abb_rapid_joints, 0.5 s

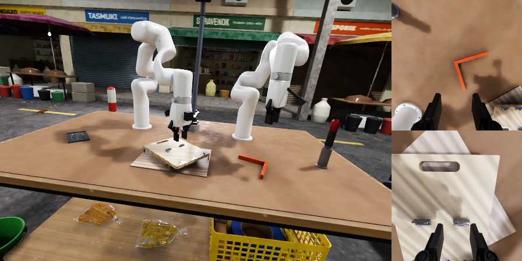R joints 71 12 -28 126 8 44 165, 399 -3 102, -1 -1 -100, -80 60 0, 40. L joints 45 -36 -46 140 -27 70 68, 400 382 224, 0 0 -100, 79 -61 0, 46. Camera 1171 142 391, -94 -9 -32, -12 99 7
T_ROB_R: MoveAbsJ [71.3,12.2,-27.9,125.8,7.9,44.3,165.3], vmax, fine, tool0;
T_ROB_R: g_MoveTo 40.3;
T_ROB_L: MoveAbsJ [45.1,-36.4,-45.9,140.0,-27.4,69.6,67.7], vmax, fine, tool0;
T_ROB_L: g_MoveTo 46.4;

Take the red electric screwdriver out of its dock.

T_ROB_R: MoveAbsJ [64.8,1.8,-33.5,130.6,0.7,48.3,154.3], vmax, fine, tool0;
T_ROB_R: g_MoveTo 9.3;
T_ROB_L: MoveAbsJ [45.6,-37.7,-42.0,132.3,-25.0,79.0,67.5], vmax, fine, tool0;
